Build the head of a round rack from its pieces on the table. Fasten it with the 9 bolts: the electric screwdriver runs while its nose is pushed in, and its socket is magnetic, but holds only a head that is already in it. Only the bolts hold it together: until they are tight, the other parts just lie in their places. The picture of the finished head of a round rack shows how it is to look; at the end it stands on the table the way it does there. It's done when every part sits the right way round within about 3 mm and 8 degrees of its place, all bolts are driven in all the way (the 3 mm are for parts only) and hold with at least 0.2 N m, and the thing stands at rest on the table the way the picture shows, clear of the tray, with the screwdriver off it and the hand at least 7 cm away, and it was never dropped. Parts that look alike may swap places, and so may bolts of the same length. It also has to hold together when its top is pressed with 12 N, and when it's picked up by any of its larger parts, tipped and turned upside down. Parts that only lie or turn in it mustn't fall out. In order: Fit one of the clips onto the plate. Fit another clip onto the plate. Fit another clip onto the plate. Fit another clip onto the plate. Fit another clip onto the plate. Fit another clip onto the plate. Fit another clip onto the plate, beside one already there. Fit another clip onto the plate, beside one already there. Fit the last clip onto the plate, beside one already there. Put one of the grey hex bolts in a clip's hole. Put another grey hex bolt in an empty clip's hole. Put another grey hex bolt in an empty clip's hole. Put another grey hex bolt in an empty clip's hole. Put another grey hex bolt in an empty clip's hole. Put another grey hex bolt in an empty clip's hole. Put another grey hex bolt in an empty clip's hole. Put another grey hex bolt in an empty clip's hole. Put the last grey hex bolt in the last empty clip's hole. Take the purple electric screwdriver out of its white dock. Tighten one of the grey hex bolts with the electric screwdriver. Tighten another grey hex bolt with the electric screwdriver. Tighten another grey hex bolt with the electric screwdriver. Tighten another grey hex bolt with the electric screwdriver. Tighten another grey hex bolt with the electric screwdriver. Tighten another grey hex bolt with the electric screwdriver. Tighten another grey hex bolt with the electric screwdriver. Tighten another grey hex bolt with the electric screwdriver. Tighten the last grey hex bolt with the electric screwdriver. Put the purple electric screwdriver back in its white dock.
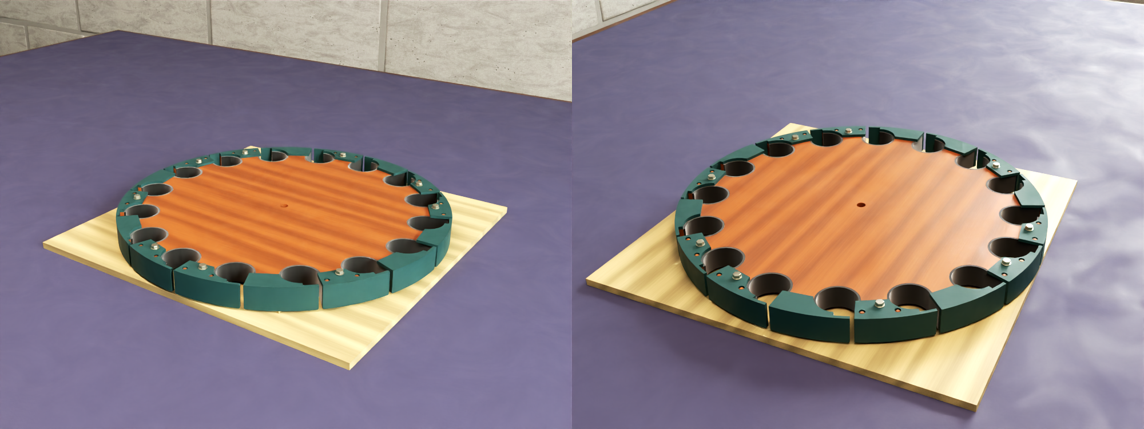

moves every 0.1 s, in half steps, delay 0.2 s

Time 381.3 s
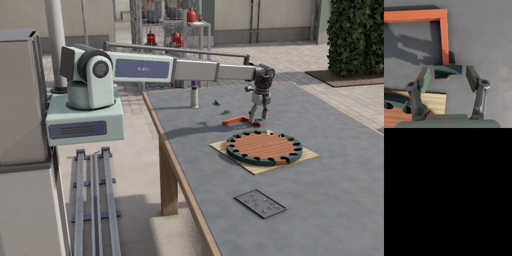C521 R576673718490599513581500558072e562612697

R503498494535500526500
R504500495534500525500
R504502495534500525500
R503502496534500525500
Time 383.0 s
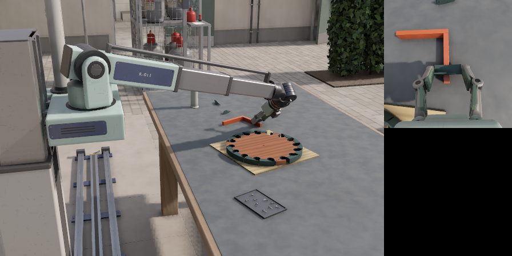C521 R577673716460573555581500559056e579625675

hold
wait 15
R500488500496500497500
R500476500490500494500
R499470498477500483500
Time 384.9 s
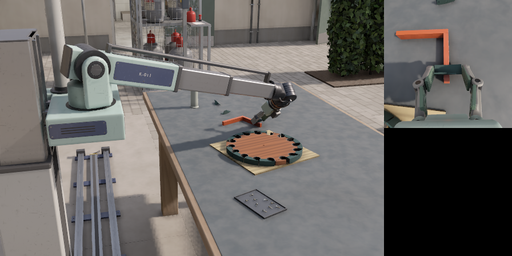C521 R577673716460574555581500559056e579625675

R500478496460500469500
R503486494446500459500
R505494493437500452500
R507496492435500451500
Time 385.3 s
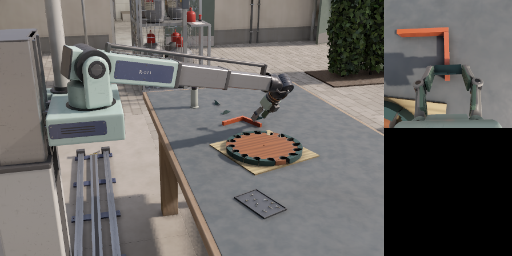C521 R577669716471587540581500559056e573615682

R507498492435498451500
R505500493438498454500
R503502494441498455500
R504502495445500457500
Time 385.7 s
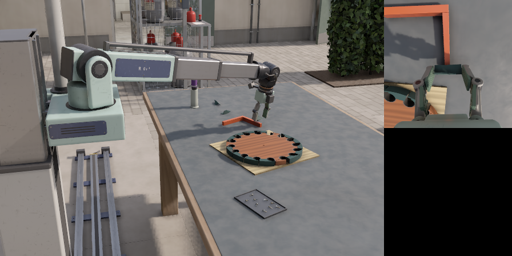C521 R578669714496600505581500559056e561608698

R503502496448500460500
R503504496450500463500
R503506496453500464500
R503506496455500468500
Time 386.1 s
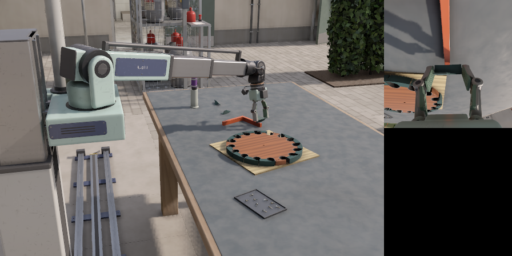C521 R578669713518595475581500559056e550611712

R502506495458500469500
R501508497458498469500
R499512498458498469500
R496522505466500475500
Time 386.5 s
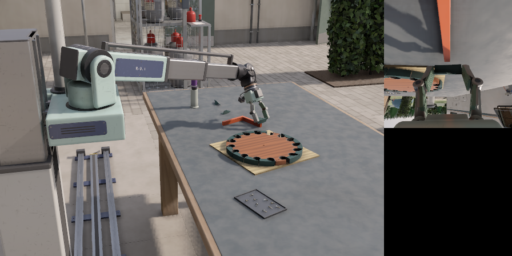C521 R579670712535581453580500559056e543619723

R492530511478500485500
R492528511489500492500
hold
hold
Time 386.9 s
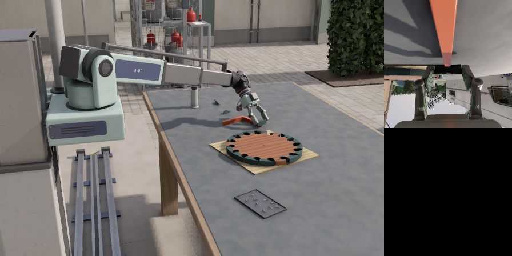C521 R578674714544568441580500560056e538629730

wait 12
R501500502
R501502502501502502500
R500506504
R500508504
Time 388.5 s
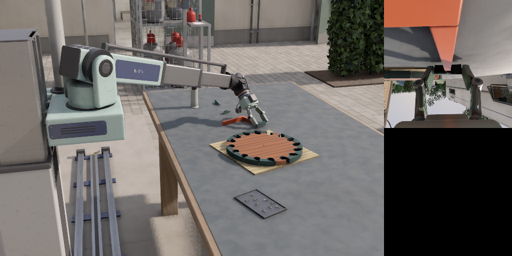C521 R578675714544568441580500560056e538630731

R497508504
hold
R498502501500500500516
hold
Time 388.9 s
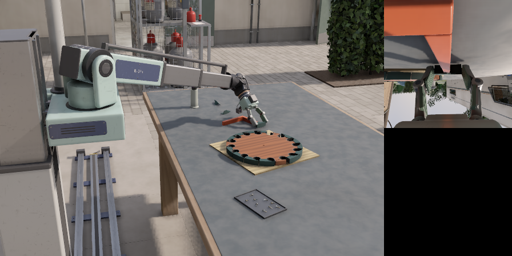C521 R577676715543569441581500559056e538631731

hold
hold
hold
hold
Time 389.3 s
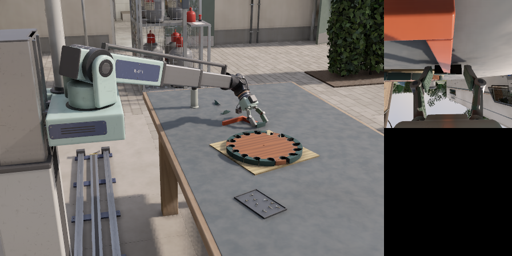C521 R577676715543569441581500559072e538631732

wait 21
R500496500
R501480502
R501464502502502499500
R500460500516514496500
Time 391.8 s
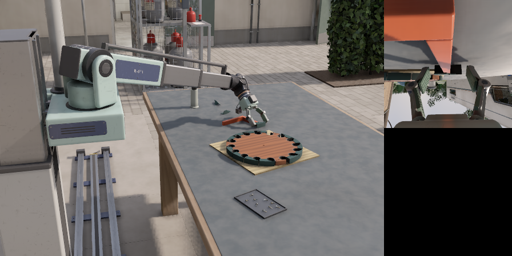C521 R577676715543569441581500559072e538630731

R499468498529528491500
R497480495543542488500
R493488492550550486500
R493492492553556485500
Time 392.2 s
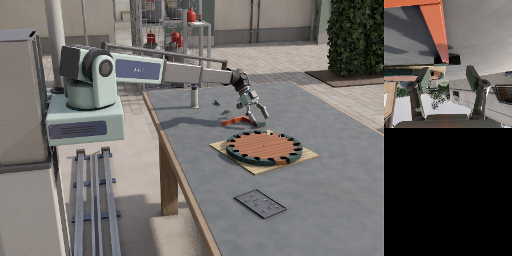C521 R577670715540573444586492551072e540622729

R492494490552560487460
R492496493552562490460
R493496495549564494460
R493496495548566496460
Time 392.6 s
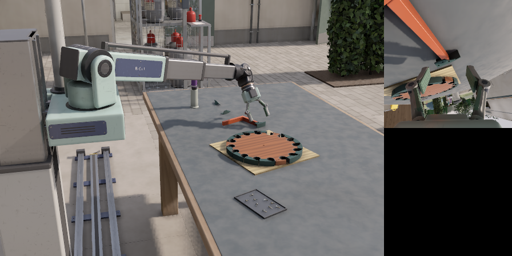C521 R576669714531585457595474517072e543615721

R493498495545566498483
R493500492542568502500
R493502492541570505500
R495502491539570508500
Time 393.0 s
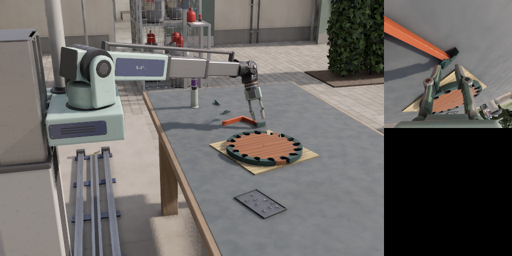C521 R575669713519594472593473474029e547610712

R493500492537570509500
R494500494532568512500
R495504496527562512500
R497512499520546512500
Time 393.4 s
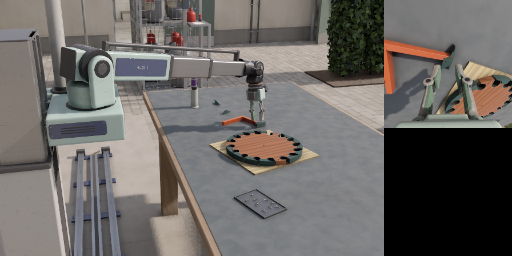C521 R574669712507599488575487435029e552608703

R497518499514530508500
R497516499507516505500
hold
hold
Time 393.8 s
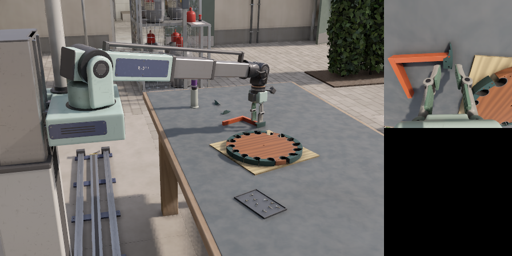C521 R573671712499600498556499417029e555610698

hold
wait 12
R502502499
R501506497501500497500
R501510497
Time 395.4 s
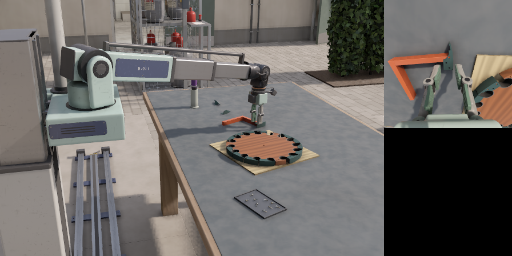C521 R573671712499600499554500416029e555610698

R501510497
R499508498
hold
R500502500500500500489
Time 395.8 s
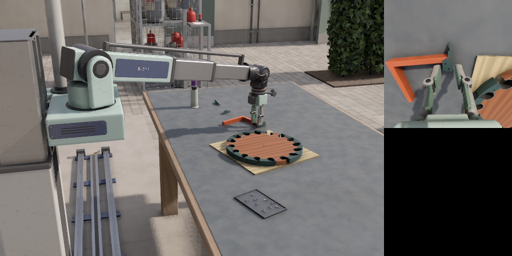C521 R573673712500600500554500416029e554611697

R500500500
hold
hold
R500500500500500500497
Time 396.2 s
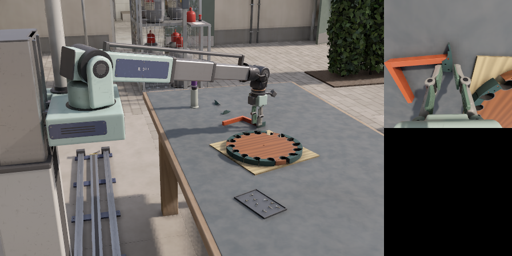C521 R573673712500600500554500416019e554612697

hold
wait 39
R503488496
R506470490
R508450468500502500500
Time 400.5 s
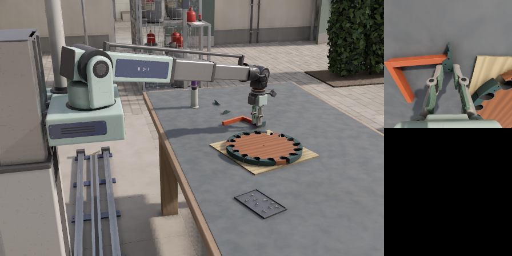C521 R573673712500600500554500416020e554611697

R510438440500504500500
R510438410500508500500
R510444390501512502500
R508456377501514502500
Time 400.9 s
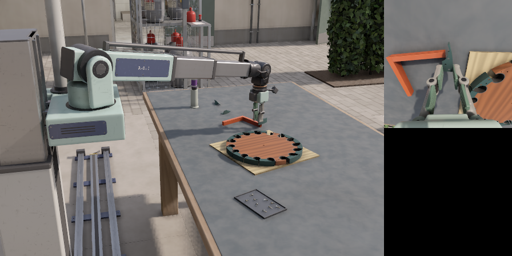C521 R575665706500600500553500415020e555603689

R509462372501514502500
R507468366501514502500
R505474363499514503500
R502480362498514501500
